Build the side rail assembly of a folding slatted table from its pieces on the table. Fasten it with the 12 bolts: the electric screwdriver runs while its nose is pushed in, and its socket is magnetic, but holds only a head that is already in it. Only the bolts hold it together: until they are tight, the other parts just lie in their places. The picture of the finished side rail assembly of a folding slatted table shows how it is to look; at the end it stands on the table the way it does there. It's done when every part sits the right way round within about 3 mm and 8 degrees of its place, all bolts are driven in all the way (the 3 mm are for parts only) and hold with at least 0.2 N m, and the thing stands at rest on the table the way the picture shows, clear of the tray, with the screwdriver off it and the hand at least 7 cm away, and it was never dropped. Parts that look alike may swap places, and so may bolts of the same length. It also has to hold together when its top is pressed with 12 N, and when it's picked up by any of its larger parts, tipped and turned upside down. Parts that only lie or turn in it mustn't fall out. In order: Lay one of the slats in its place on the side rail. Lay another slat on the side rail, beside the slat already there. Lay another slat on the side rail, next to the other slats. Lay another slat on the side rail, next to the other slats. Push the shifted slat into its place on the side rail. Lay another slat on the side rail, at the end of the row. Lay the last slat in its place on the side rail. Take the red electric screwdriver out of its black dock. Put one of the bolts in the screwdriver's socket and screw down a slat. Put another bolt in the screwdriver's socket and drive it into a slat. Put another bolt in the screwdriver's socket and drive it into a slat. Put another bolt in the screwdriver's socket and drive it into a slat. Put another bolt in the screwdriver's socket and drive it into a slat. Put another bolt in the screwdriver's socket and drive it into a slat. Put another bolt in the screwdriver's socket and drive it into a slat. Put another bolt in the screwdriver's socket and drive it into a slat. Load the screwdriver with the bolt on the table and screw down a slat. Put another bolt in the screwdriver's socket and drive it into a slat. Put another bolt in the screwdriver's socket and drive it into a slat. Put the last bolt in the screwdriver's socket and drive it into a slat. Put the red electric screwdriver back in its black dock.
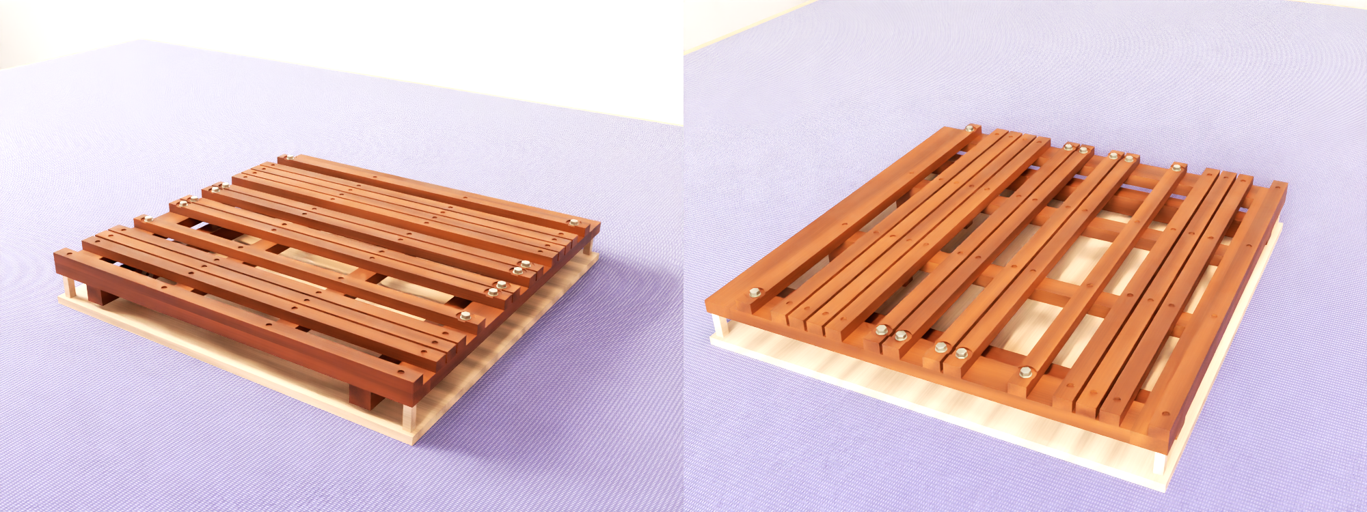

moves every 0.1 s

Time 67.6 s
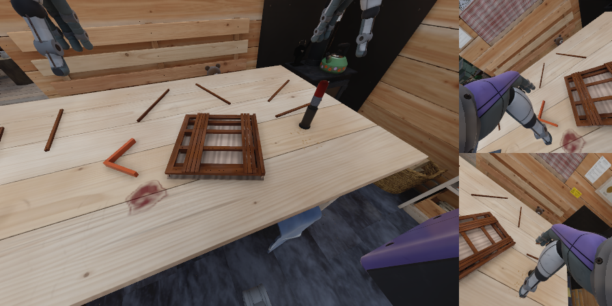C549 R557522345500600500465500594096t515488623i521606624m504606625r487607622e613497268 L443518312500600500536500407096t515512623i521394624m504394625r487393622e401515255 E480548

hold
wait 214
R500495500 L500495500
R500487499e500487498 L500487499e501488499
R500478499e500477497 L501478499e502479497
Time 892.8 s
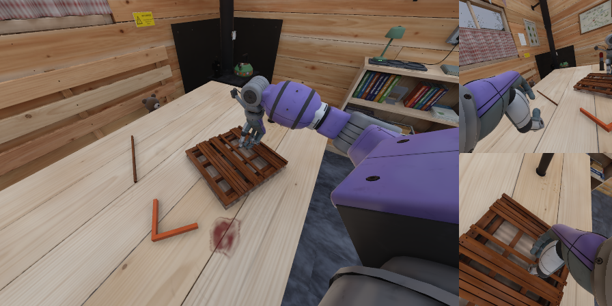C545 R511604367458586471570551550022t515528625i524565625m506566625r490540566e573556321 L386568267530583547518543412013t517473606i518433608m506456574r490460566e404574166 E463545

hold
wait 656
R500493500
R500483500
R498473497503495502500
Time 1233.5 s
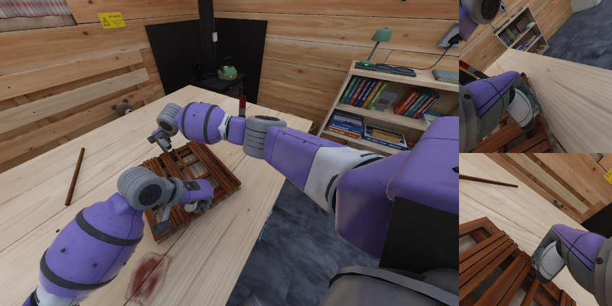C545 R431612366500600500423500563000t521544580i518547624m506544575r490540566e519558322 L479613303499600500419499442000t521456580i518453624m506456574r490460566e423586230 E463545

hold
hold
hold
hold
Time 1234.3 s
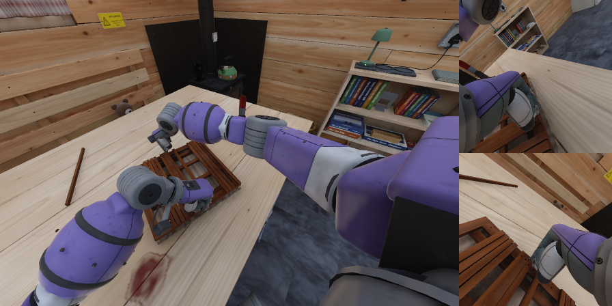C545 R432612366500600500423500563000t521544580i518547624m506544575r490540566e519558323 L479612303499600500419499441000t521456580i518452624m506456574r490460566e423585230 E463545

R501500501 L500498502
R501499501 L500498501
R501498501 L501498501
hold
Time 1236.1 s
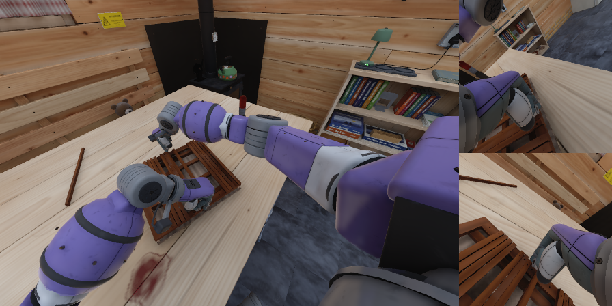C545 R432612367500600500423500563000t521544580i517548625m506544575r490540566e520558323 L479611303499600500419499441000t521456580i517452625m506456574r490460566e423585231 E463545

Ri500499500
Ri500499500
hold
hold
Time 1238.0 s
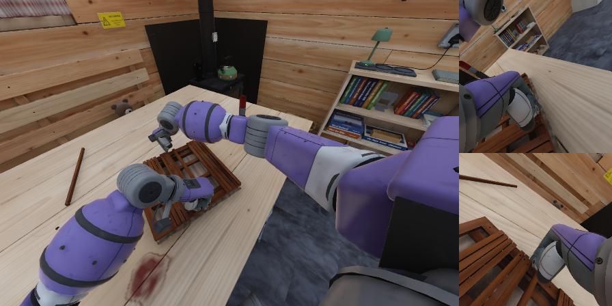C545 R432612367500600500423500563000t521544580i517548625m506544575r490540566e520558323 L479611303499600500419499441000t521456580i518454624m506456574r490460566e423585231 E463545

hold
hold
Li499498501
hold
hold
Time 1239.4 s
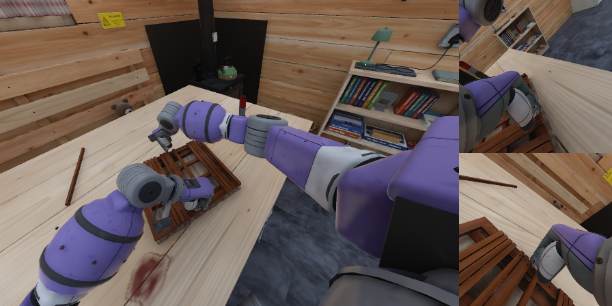C545 R432612367500600500423500563000t521544580i517548625m506544575r490540566e520558323 L479611303499600500419499441000t521456580i518455624m506456575r490460566e423585231 E463545

Li500498501
hold
Li499497501
hold
Li499497501
hold
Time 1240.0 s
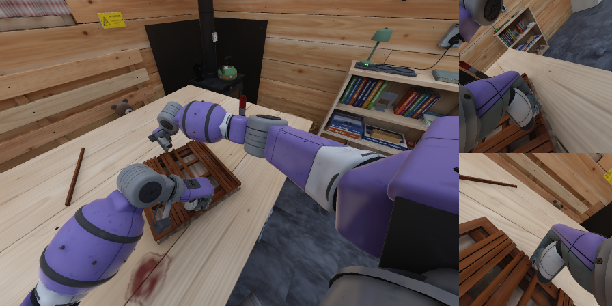C545 R432612367500600500423500563000t521544580i517548625m506544575r490540566e520558323 L479611303499600500419499441000t521456580i517453624m506456574r490460566e423585231 E463545

hold
hold
hold
hold
hold
Li500501500
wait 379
R499500501 L500500499
R498500502 L500501497
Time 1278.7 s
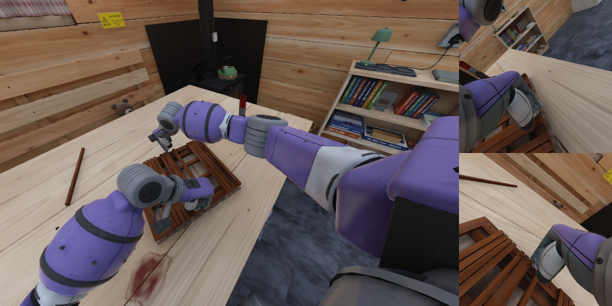C545 R432612367500600500423500563000t521544580i517548625m506544575r490540566e520558323 L479611303499600500419499441000t521456580i517453624m506456574r490460566e423585231 E463545

R497500502 L501502496
R497501502 L501503496
R498502502 L501503498
R499503501 L500503499
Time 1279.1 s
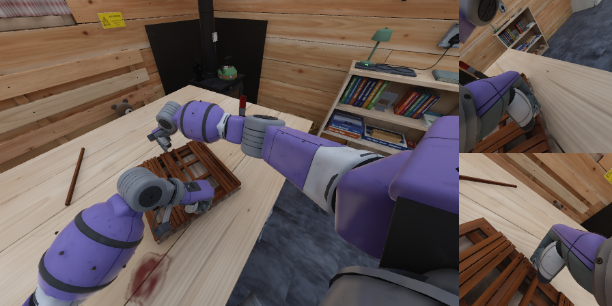C545 R431612368500600500423500563000t521544580i517548625m506544575r490540566e518558322 L480612302499600500419499441000t521456580i517453624m506456574r490460566e423586229 E463545

R500503500 L500502500
L499501500
R500501499
hold
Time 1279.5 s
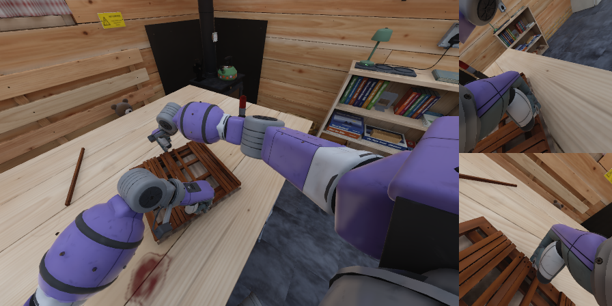C545 R431613368500600500423500563000t521544580i517548625m506544575r490540566e518558322 L480613302499600500419499441000t521456580i517453624m506456574r490460566e423586229 E463545

hold
hold
hold
hold
hold
hold
L500501500
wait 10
R501501500 L499499501
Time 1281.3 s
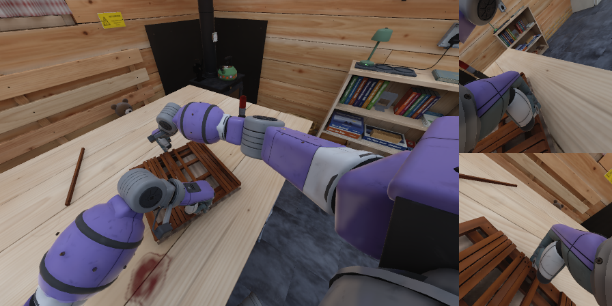C545 R431613367500600500423500563000t521544580i517548625m506544575r490540566e518558322 L479613302499600500419499441000t521456580i517453624m506456574r490460566e423586229 E463545

R502501500 L499499502
R502500499 L499499502
L499500502
R501500499
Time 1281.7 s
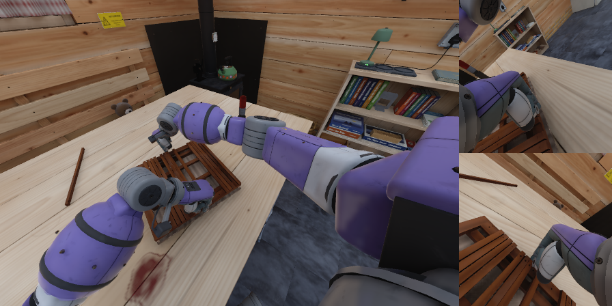C545 R431613367500600500423500563000t521544580i517548625m506544575r490540566e519558322 L479613303499600500419499441000t521456580i517453624m506456574r490460566e423586230 E463545

R502501499 L499500501
R502500498 L499500501
hold
hold
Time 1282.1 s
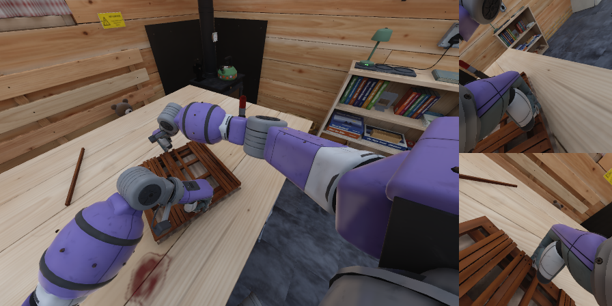C545 R432612367500600500423500563000t521544580i517549625m506544575r490540566e520558322 L479613303499600500419499442000t521456580i517453624m506456574r490460566e423586230 E463545

hold
Li500499500
hold
hold
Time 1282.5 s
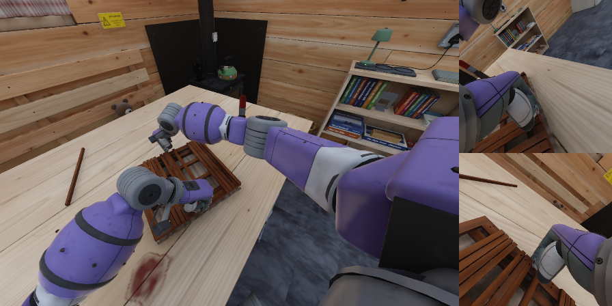C545 R432613367500600500423500563000t521544580i517549625m506544575r490540566e520558322 L479613303499600500419499442000t521456580i517452624m506456574r490460566e423586230 E463545

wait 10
Li499496501
Li500500501
hold
L499500501
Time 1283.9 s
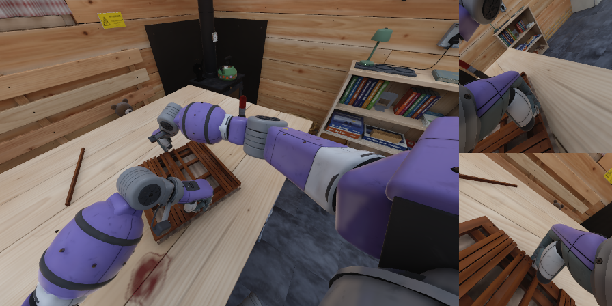C545 R432613367500600500423500563000t521544580i517549625m506544575r490540566e520558322 L479613303499600500419499441000t521456580i517451625m506456574r490460566e423586230 E463545

R500501500 L499499501
R501500500 L500498501i500501500
R501500500
R501499500 L501498501
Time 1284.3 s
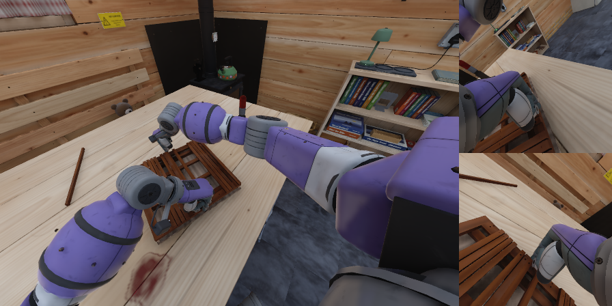C545 R432612367500600500423500563000t521544580i517549625m506544575r490540566e520558323 L479612303499600500419499441000t521456580i518452625m506456574r490460566e423585230 E463545

hold
R500499500 L501499501
R500499500 L501499500
hold
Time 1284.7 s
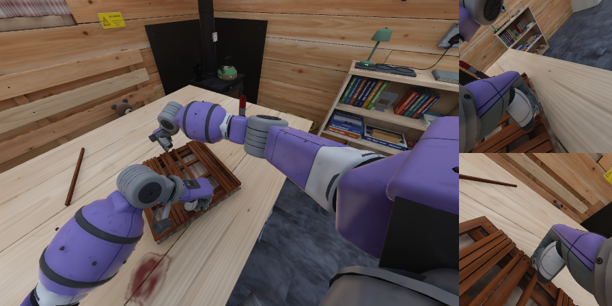C545 R432612367500600500423500563000t521544580i517549625m506544575r490540566e520558323 L479612303499600500419499441000t521456580i518453624m506456574r490460566e423585231 E463545

Li500499500
hold
hold
R501502500 L500500501i499498501
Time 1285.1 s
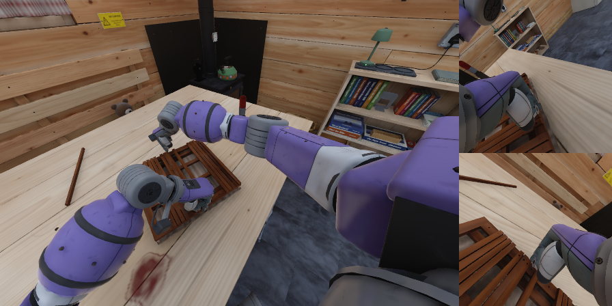C545 R432611367500600500423500563000t521544580i517548625m506544575r490540566e520558323 L479612303499600500419499441000t521456580i518455624m506456575r490460566e423585231 E463545

hold
hold
hold
hold
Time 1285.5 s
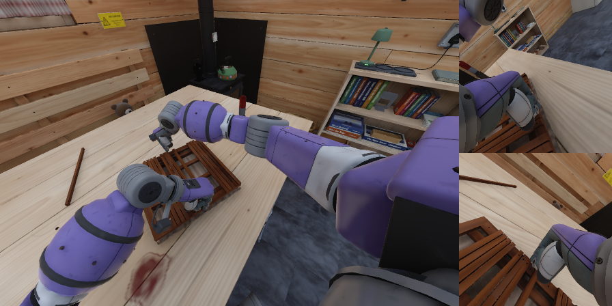C545 R433611367500600500423500563000t521544580i517548625m506544575r490540566e521558323 L479611303499600500419499441000t521456580i517453624m506456574r490460566e423585231 E463545

hold
hold
hold
hold
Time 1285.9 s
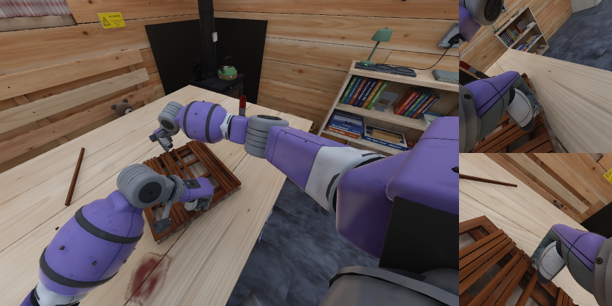C545 R433612367500600500423500563000t521544580i517549625m506544575r490540566e521558323 L479611303499600500419499441000t521456580i517453624m506456574r490460566e423585231 E463545

hold
hold
hold
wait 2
Ri500498499
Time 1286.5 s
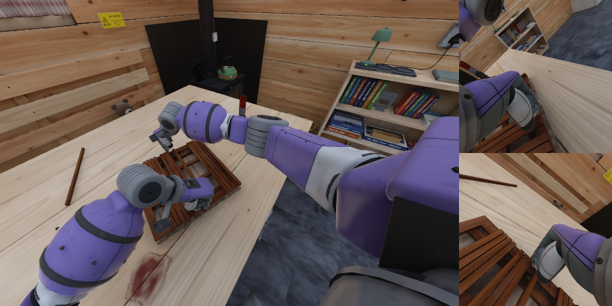C545 R433612367500600500423500563000t521544580i517549625m506544575r490540566e521558323 L479611303499600500419499441000t521456580i517453624m506456574r490460566e423585231 E463545

hold
Ri500497499
Ri500500501
Ri500499500
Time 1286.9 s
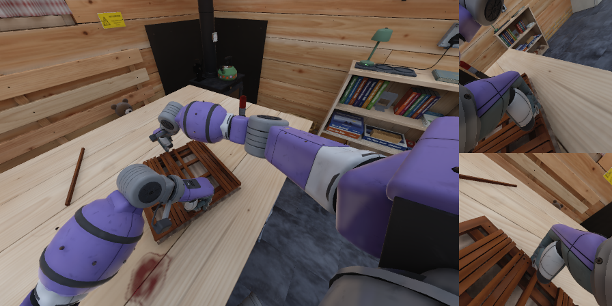C545 R433611367500600500423500563000t521544580i517549625m506544575r490540566e521558323 L479611303499600500419499441000t521456580i517453624m506456574r490460566e423585231 E463545

Ri501497499 Li500499500
Ri500499500
hold
Li500501500
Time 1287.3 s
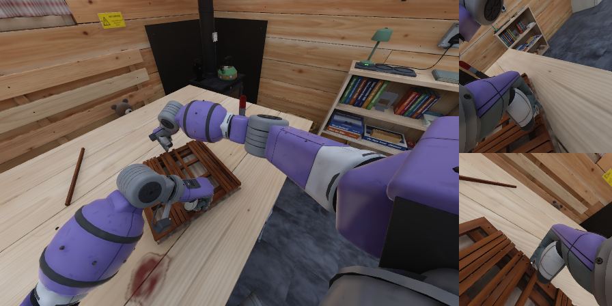C545 R433611367500600500423500563000t521544580i517547624m506544575r490540566e521558323 L479611303499600500419499441000t521456580i517452624m506456574r490460566e423585231 E463545

Li500502499
Li500501500
Li500499500
Li500499500
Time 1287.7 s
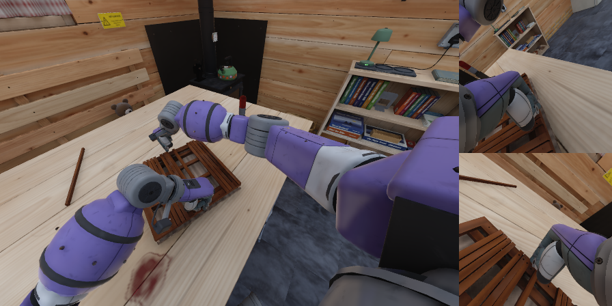C545 R433611367500600500423500563000t521544580i517546624m506544575r490540566e521558323 L479611303499600500419499441000t521456580i517452624m506456574r490460566e423585231 E463545

hold
hold
Li499497501
hold
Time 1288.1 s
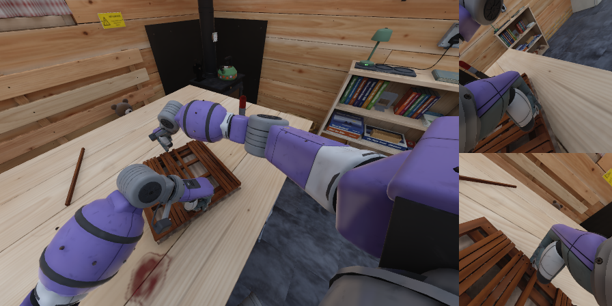C545 R433611367500600500423500563000t521544580i517546624m506543575r490540566e521558323 L479612303499600500419499441000t521456580i518455624m506456575r490460566e423585231 E463545

hold
Li500498501
hold
Li500498501
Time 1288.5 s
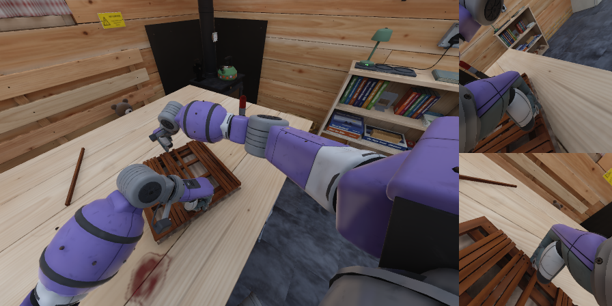C545 R433612367500600500423500563000t521544580i517546624m506543575r490540566e521558323 L479611303499600500419499441000t521456580i518453624m506456574r490460566e423585231 E463545

hold
Ri500503501
Ri500502501
hold
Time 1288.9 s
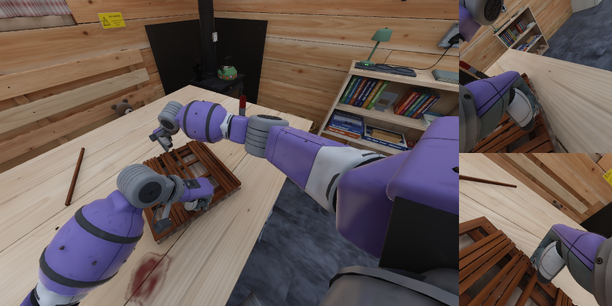C545 R433611367500600500423500563000t521544580i517548625m506543575r490540566e521558323 L479611303499600500419499441000t521456580i518453624m506456574r490460566e423585231 E463545

hold
hold
Li499499500
Ri500499499
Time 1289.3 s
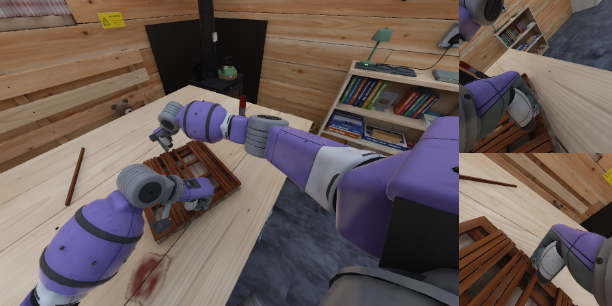C545 R433611367500600500423500563000t521544580i517549625m506544575r490540566e521558323 L479611303499600500419499441000t521456580i517454624m506456574r490460566e423585231 E463545

hold
Ri500499500
Ri500498500
Ri500497499
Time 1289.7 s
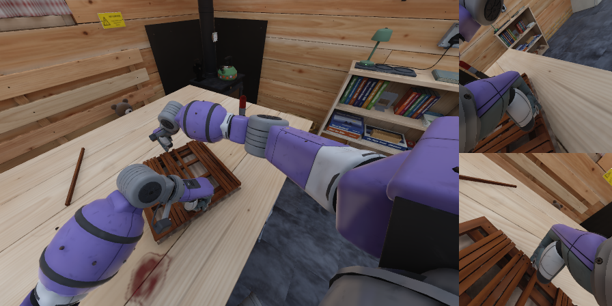C545 R433611367500600500423500563000t521544580i517548625m506544575r490540566e521558323 L479611303499600500419499441000t521456580i518455624m506456575r490460566e423585231 E463545

Ri500499500
hold
hold
hold
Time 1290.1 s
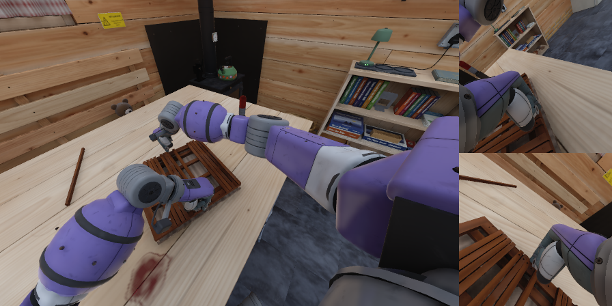C545 R433611367500600500423500563000t521544580i518546624m506544575r490540566e521558323 L479612303499600500419499441000t521456580i518455624m506456575r490460566e423585231 E463545

hold
hold
hold
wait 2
Li500498501
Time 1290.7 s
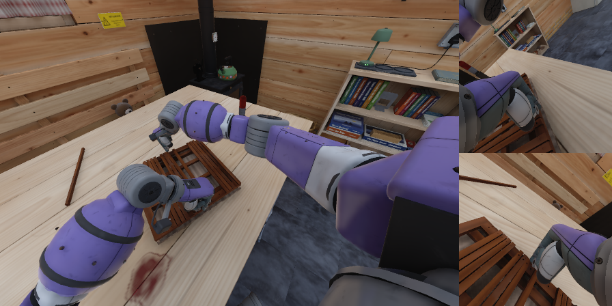C545 R433611367500600500423500563000t521544580i517546624m506544575r490540566e521558323 L479611303499600500419499441000t521456580i518455624m506456575r490460566e423585231 E463545

hold
hold
hold
hold
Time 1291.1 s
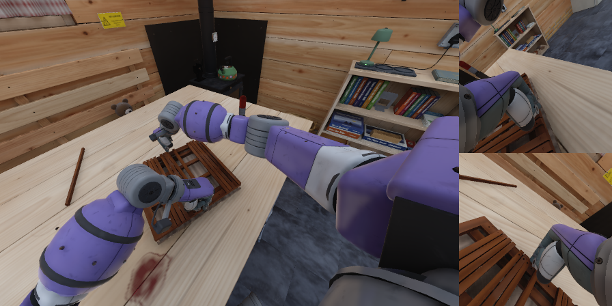C545 R433612367500600500423500563000t521544580i517546624m506543575r490540566e521558323 L479611303499600500419499441000t521456580i518453624m506456574r490460566e423585231 E463545

Ri500502501
hold
hold
hold
